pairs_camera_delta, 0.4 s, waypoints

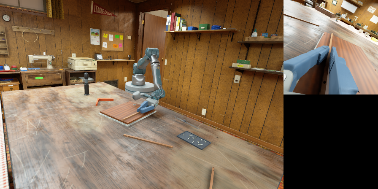R -17 110 1096, -62 45 -64, -79 -33 52, 6. Base. Camera 1213, 7 -96 -28

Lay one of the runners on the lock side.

position x=-1 y=+0 z=-1 rotation rx=+0.1 ry=+0.0 rz=-0.1 grip=+15 | base forward=+0 left=+0 turn_left=+0.0
